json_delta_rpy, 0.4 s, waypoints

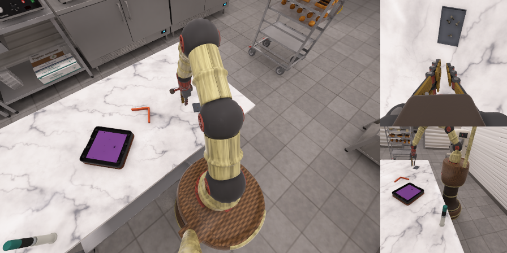R 590 -256 97, 9 -7 -99, -96 27 -11, 15. Base. Camera 30 147 998, 38 -30 -88, -62 -78 0

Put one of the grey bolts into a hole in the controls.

{"arm": {"position": {"x": -14.1, "y": -26.9, "z": -4.8}, "rotation": {"roll": 2.5, "pitch": -2.1, "yaw": -26.6}}, "base": {"forward": 0.1, "left": -0.3, "turn_left": 0.0}}
